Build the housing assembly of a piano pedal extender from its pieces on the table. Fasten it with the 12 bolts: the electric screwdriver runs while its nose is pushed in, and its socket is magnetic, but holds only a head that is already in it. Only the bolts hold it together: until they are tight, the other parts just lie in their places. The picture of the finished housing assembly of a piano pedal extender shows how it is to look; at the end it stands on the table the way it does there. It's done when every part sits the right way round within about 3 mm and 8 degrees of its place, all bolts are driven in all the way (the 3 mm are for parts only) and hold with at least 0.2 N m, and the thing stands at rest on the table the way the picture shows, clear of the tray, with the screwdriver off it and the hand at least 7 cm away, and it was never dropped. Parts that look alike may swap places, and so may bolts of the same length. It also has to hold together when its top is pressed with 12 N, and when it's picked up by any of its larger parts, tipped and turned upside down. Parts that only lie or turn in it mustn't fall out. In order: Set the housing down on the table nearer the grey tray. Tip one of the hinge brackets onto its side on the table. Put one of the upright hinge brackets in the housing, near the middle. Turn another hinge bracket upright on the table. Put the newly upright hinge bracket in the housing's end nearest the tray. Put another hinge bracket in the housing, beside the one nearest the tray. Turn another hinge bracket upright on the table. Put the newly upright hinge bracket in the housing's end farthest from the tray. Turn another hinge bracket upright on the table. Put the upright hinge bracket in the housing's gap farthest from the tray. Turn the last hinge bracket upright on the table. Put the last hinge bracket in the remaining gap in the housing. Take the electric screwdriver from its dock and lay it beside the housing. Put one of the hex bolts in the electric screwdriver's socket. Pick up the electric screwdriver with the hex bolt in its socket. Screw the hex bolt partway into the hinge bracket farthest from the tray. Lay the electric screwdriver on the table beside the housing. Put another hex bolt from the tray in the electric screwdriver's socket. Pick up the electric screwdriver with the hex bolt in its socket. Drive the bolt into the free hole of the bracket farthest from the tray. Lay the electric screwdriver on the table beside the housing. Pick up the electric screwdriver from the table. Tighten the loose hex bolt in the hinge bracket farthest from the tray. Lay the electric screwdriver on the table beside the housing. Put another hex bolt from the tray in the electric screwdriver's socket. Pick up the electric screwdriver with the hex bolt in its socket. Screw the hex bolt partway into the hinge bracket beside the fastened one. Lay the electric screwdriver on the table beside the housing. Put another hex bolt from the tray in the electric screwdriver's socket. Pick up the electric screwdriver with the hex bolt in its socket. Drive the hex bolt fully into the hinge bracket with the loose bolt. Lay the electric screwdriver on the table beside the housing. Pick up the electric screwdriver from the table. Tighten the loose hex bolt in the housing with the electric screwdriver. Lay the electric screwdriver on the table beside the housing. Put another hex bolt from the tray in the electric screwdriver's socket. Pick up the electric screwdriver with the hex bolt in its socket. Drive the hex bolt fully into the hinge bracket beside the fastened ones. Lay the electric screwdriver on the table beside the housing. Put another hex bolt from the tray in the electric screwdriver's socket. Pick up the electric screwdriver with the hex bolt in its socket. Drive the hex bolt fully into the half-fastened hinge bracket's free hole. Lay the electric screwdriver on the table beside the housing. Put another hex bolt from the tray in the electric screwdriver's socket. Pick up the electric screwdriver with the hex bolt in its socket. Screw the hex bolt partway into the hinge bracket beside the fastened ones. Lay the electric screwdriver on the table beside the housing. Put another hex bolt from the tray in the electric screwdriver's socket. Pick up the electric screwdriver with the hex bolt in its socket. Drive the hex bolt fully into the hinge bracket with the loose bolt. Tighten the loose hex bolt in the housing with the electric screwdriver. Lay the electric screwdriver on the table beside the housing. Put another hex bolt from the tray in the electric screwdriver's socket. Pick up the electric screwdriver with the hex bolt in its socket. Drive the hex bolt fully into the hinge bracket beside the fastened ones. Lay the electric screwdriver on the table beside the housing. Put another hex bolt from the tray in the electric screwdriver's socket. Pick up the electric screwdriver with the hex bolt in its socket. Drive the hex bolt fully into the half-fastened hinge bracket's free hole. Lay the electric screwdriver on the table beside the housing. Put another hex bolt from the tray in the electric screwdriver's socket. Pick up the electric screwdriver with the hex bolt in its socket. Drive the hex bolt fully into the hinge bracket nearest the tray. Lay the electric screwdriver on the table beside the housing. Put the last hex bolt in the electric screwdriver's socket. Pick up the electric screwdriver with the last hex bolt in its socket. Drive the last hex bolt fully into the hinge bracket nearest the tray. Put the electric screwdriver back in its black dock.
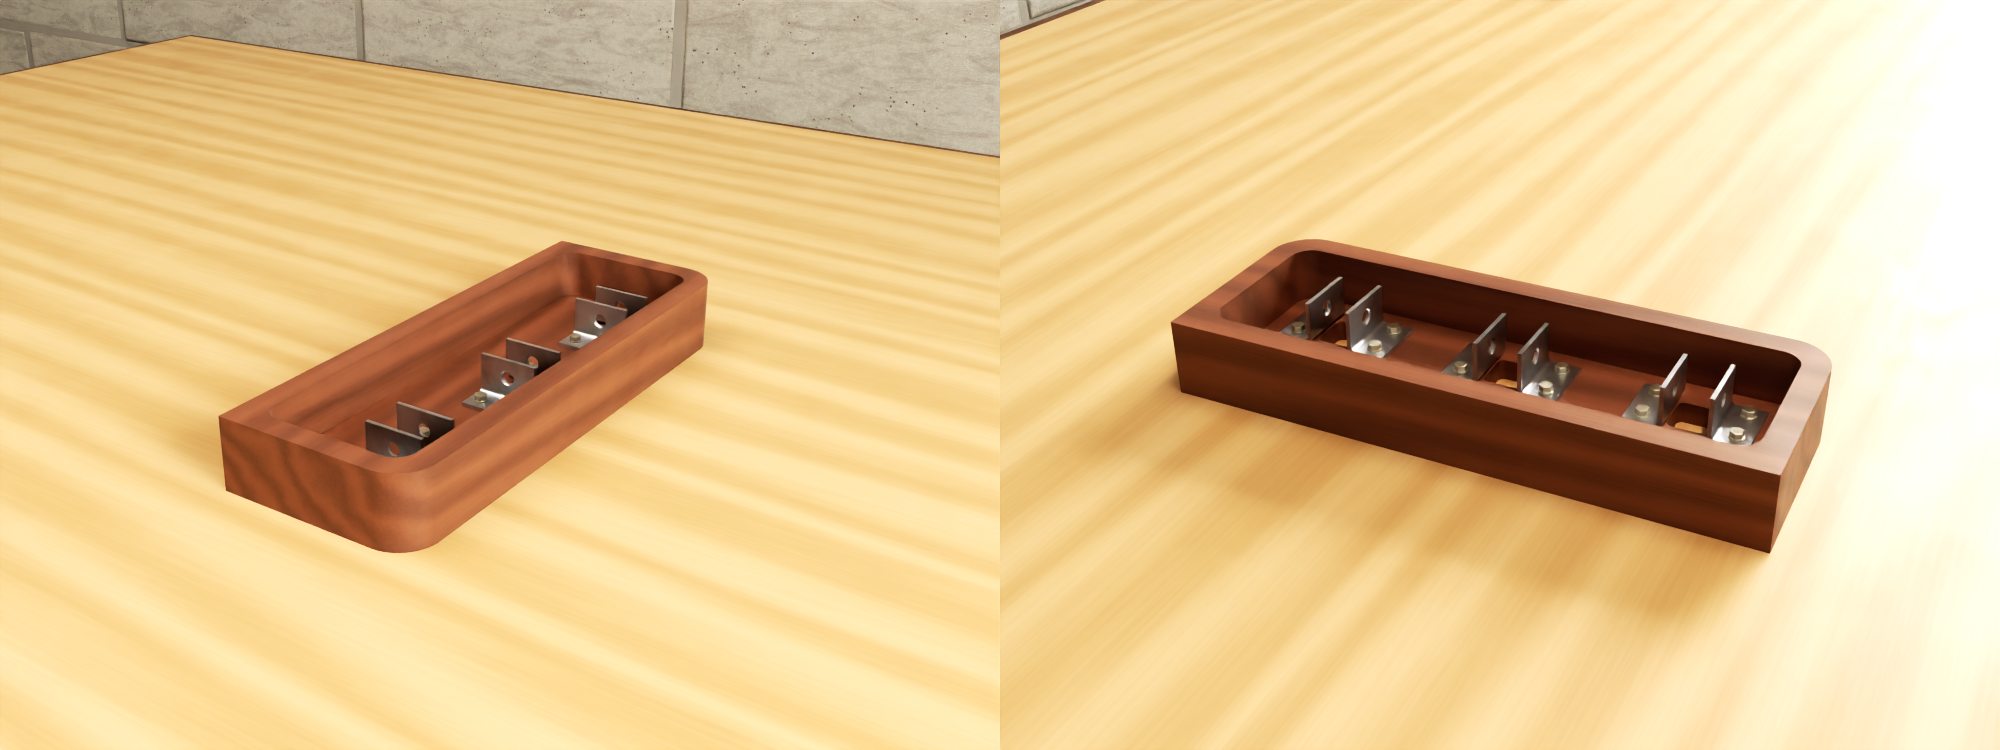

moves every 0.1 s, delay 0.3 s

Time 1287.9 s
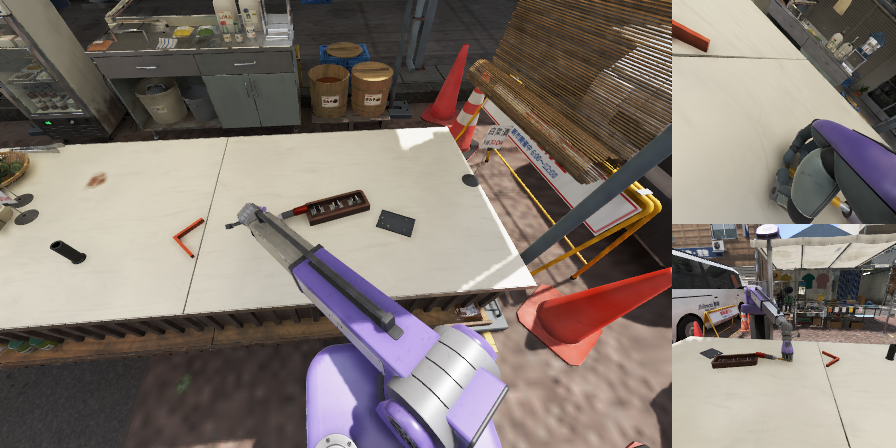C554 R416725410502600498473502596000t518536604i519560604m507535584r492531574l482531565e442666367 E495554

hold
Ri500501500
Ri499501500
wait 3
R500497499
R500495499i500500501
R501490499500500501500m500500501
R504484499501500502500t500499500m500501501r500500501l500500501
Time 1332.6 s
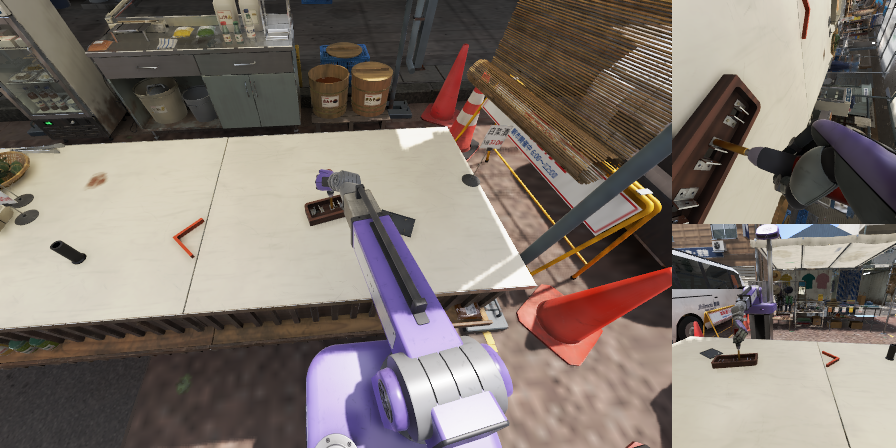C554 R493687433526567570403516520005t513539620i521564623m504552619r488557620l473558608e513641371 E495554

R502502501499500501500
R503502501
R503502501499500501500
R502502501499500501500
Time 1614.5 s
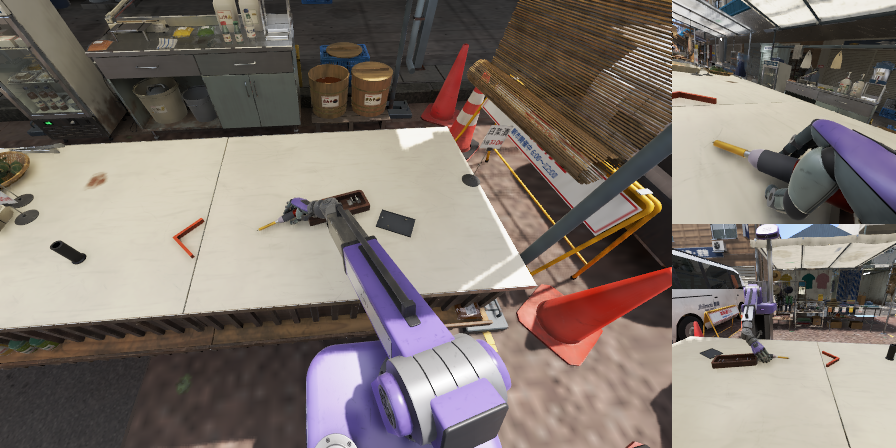C554 R449718417446584492447473581035t515522622i521571623m504572623r488572620l472574608e500675378 E495554

Rt501512497i500492499m500496499
Rt501509497i500493499m500496499r500494500l500494500
Rt501509497r500496500l500496500
Ri500494499m500497500r500496500l500496500
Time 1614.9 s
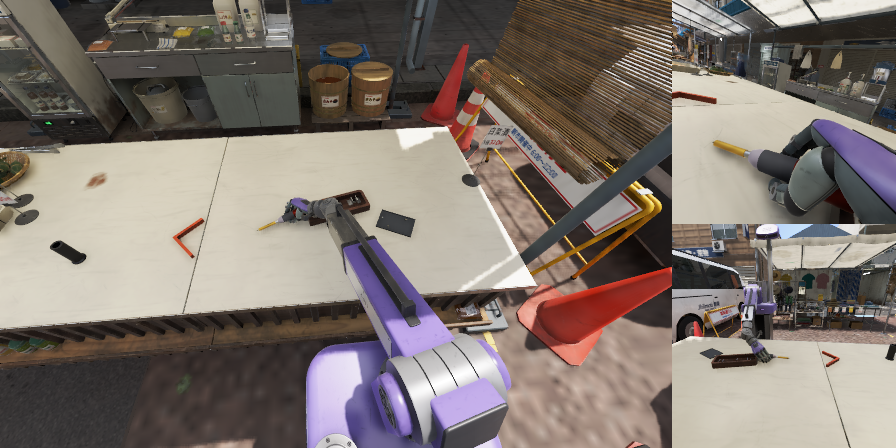C554 R449718417446584492447473580023t515530620i521566622m504570623r488570620l472572608e500675378 E495554

Rt501509498
Rm500498500
Rt501510497i500493499m500498500r500498500l500498500
Rt501511497i500492499
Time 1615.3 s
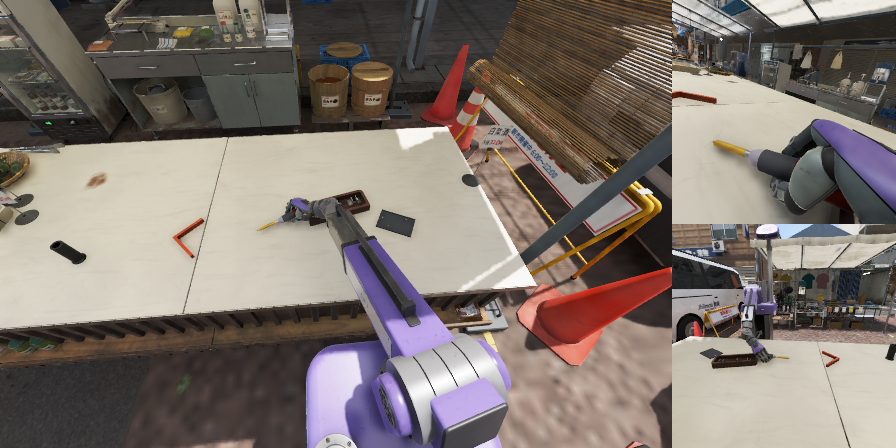C554 R449718417446584492447473580017t515532620i521563622m504566622r488563620l473565608e500675378 E495554

Rm500498500r500498500l500498500
Rt501512497i499491498r500498500l500498500
Rm500498500
hold
Rt502512496i500491498
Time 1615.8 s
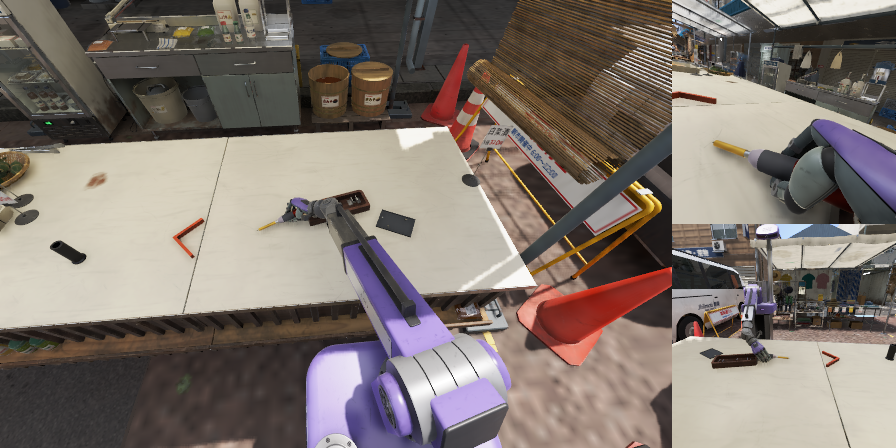C554 R449718417446584492447473581016t515533621i521563623m504563622r488561620l473562608e500675378 E495554

hold
hold
hold
hold
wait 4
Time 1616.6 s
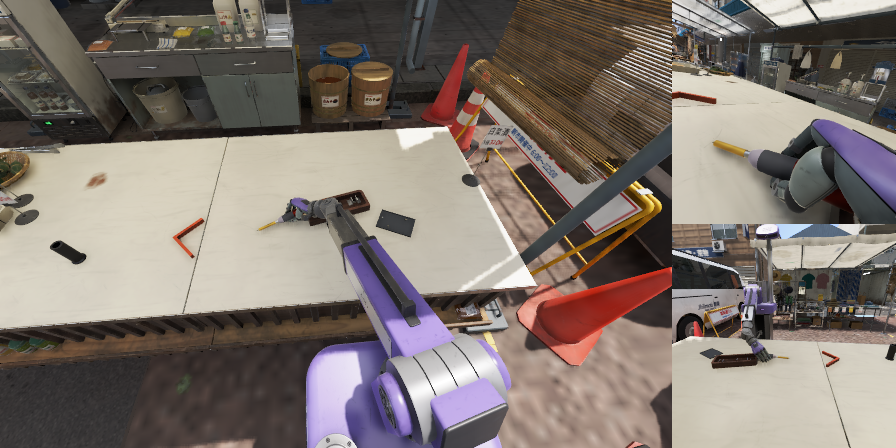C554 R449718417446584492447473581014t515533621i521563623m504561622r488559620l473561608e500675378 E495554

R500492499
R501482499
R506470503501498498500
R515461508502497495500
R525458515504494491500
R533461519505493488500
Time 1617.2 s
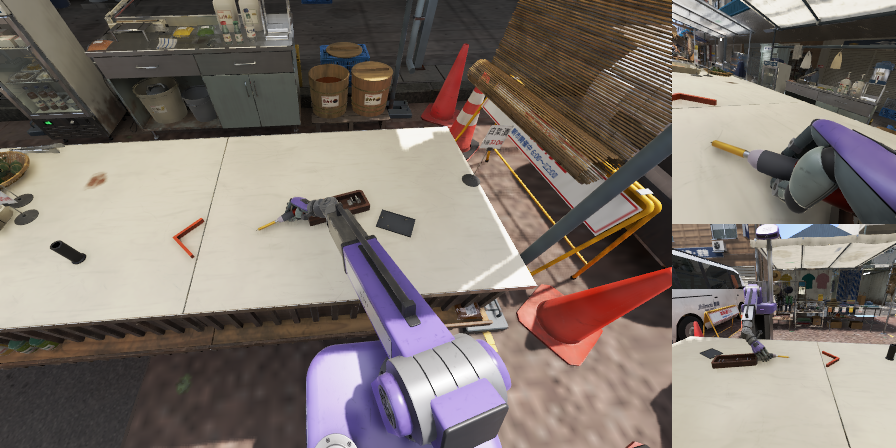C554 R449716416446584492447473581015t514533621i521563623m504561622r488559620l473561608e500673378 E495554

R537465521507492485500
R536467520508491484500
R533469518509491484500
R528472517509490484500t503512496
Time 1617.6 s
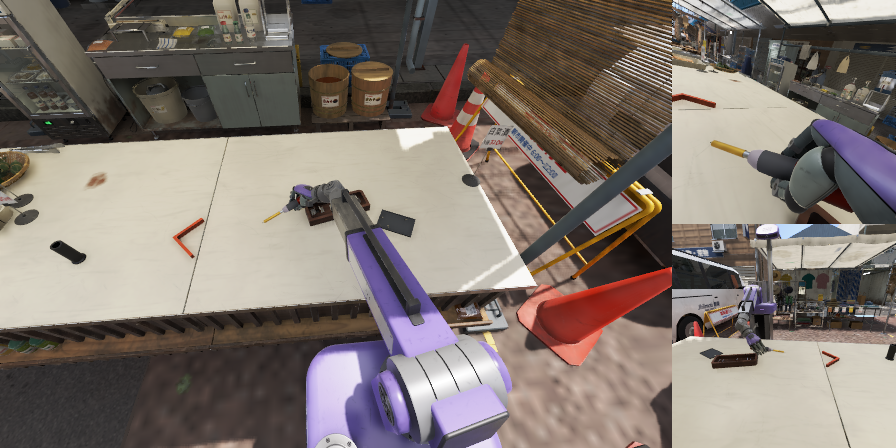C554 R457702421455589493439476576015t514533621i521563623m504561622r488559620l473561608e505658383 E495554

R525474515509491484500
R523475514510490484500
R522476512511491485500
R520478511511491486500t504512496
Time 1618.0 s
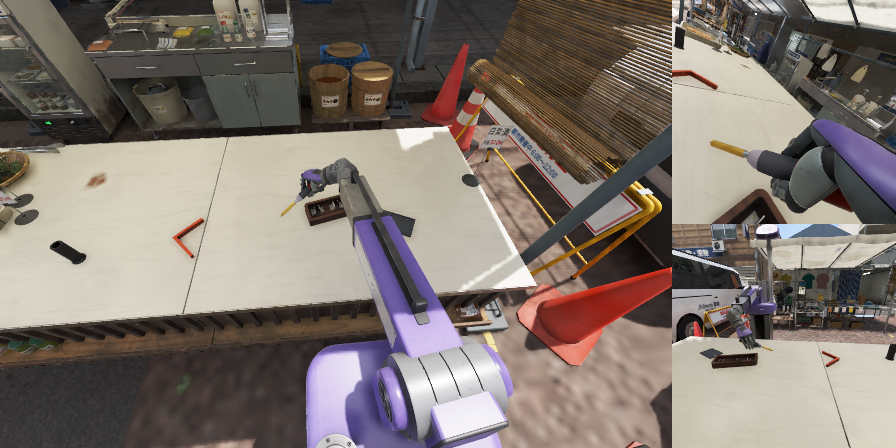C554 R470691429475597499427482566015t514533621i521563623m504561622r488559620l473561608e511644389 E495554

R520481508511491486500
R520483506512490486500
R520484504512491486500
R520484503513491487500
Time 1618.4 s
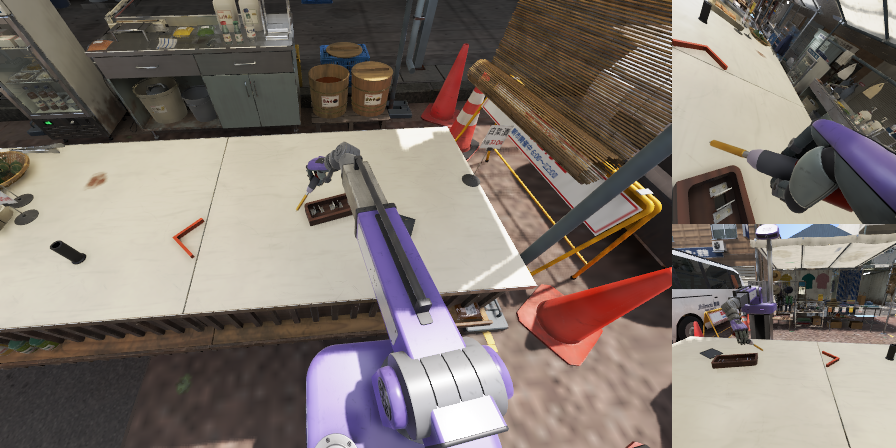C554 R479683434494599510416489554014t514533621i521563623m504561622r488559620l473561608e512634392 E495554

R521485501513491487500t502512496
R524488499513490488500
R526490499514491488500
R529492499514491488500
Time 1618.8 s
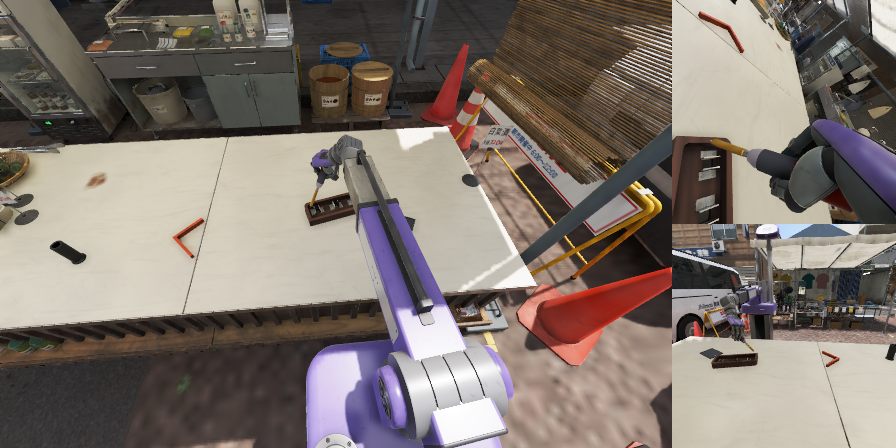C554 R487678437509596526409497542014t516533621i521563623m504561622r488559620l473561608e513628391 E495554

R531496499514491489500
R535499498514491490500
R535502499513492492500
R534504501510494493500t501511496
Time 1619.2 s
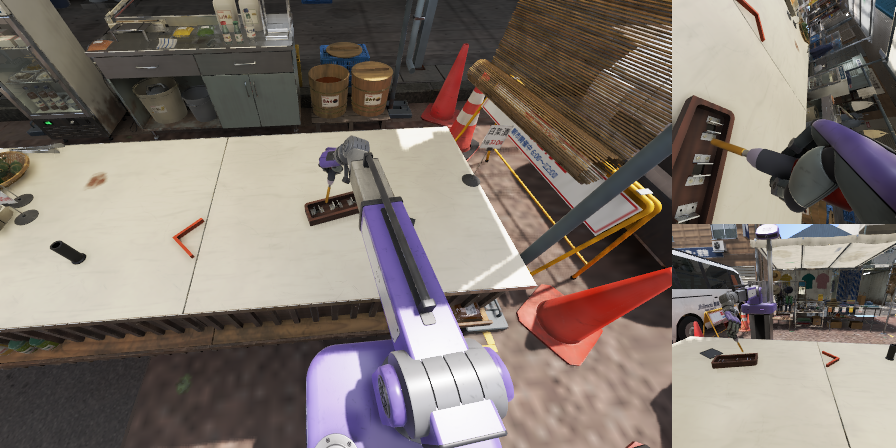C554 R496674438519587545405505531014t516533621i521563623m504561622r488559620l473561608e518626385 E495554

R526507502507496495500
R519510501504498497500t501513495i499489497m500498499r500498500l500498500
R509509499502499499500
hold
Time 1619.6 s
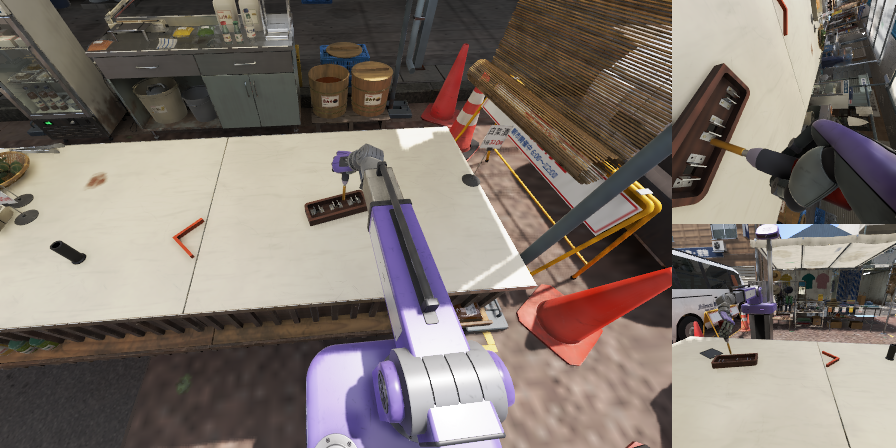C554 R509675439523576561403512522013t516534621i521563623m504561622r488559620l473561608e527629380 E495554

Ri500491498
hold
Rt501512496
hold
